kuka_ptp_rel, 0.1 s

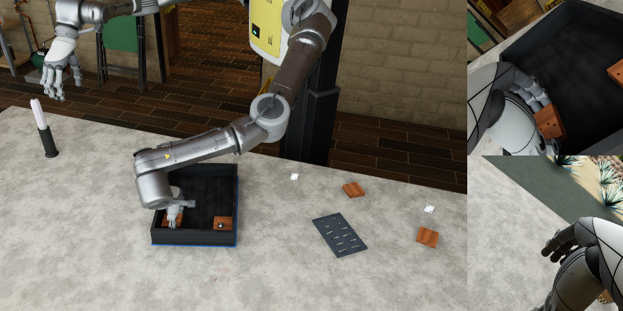R joints 82 26 -59 67 73 -63 11, 809 27 321, 0 0 -100, 71 71 0, 79, tips 11 4 134, 25 98 136, 6 99 136, -11 99 131. L joints 49 46 -43 52 100 -96 -111, 633 404 35, 0 0 -100, 47 88 0, 46, tips 14 -23 134, 25 -84 136, 7 -85 135, -11 -85 131. Torso joints 753. Base. Camera 845 1207 863, -36 -72 -59, -90 44 0

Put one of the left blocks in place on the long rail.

R: GRIP(78.8)
L: PTP_REL {A1 0.05, A2 -0.12, A3 0.11, A4 -0.36, A5 0.00, A6 0.18, A7 -0.15}
L: GRIP(31.2)
